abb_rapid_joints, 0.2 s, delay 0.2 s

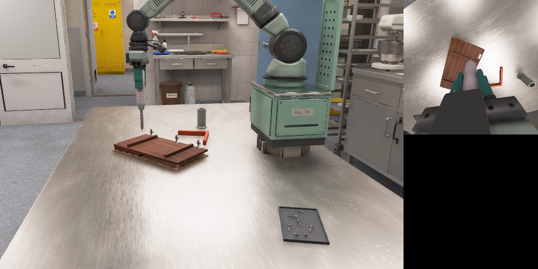R joints 10 38 1 92 -1 49 6, 523 -114 239, 1 0 -100, -24 -97 0, 32. Camera 513 1210 443, -16 -94 -29, -99 16 0
MoveAbsJ [9.9,38.4,1.2,92.0,-1.0,49.1,5.7], vmax, fine, tool0;
g_MoveTo 31.6;

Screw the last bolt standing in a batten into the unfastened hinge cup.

MoveAbsJ [14.6,38.2,0.9,95.8,-0.9,45.5,0.8], vmax, fine, tool0;
g_MoveTo 0.0;
